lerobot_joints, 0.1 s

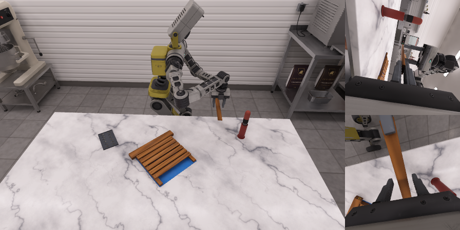R joints 61 80 -53 120 -90 99 -52, 350 -351 150, 0 0 -100, 100 0 0, 50. L joints 31 3 -60 91 93 -30 -151, 351 -237 138, 0 -100 1, 0 1 100, 7. Torso joints 341. Base. Camera 144 -1433 987, -7 75 -65, 100 8 -1
{"right_j1.pos": 60.6, "right_j2.pos": 79.9, "right_j3.pos": -52.9, "right_j4.pos": 120.0, "right_j5.pos": -90.4, "right_j6.pos": 99.5, "right_j7.pos": -51.6, "right_grip.pos": 45, "left_j1.pos": 31.0, "left_j2.pos": 2.6, "left_j3.pos": -59.5, "left_j4.pos": 91.3, "left_j5.pos": 93.1, "left_j6.pos": -30.5, "left_j7.pos": -151.0, "left_grip.pos": 7, "t1.pos": 340.6, "forward.pos": 0.0, "left.pos": 0.0, "turn_left.pos": 0.0}

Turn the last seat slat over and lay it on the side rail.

{"right_j1.pos": 60.6, "right_j2.pos": 79.9, "right_j3.pos": -52.9, "right_j4.pos": 120.1, "right_j5.pos": -90.4, "right_j6.pos": 99.4, "right_j7.pos": -51.6, "right_grip.pos": 42, "left_j1.pos": 31.0, "left_j2.pos": 2.6, "left_j3.pos": -59.5, "left_j4.pos": 91.3, "left_j5.pos": 93.2, "left_j6.pos": -30.5, "left_j7.pos": -151.1, "left_grip.pos": 6, "t1.pos": 340.6, "forward.pos": 0.0, "left.pos": 0.0, "turn_left.pos": 0.0}
